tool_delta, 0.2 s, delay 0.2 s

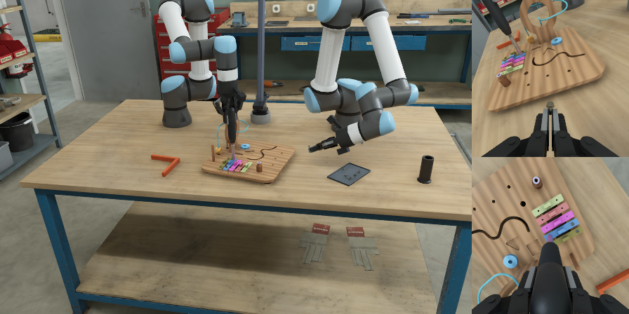R -51 584 1477, 1 100 -2, -81 0 -58, 30. L 268 707 1423, -81 48 33, 51 32 80, 3. Camera 796, -2 46 89, 100 5 0

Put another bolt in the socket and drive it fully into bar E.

R500500504500500500490 L524505524506527464497
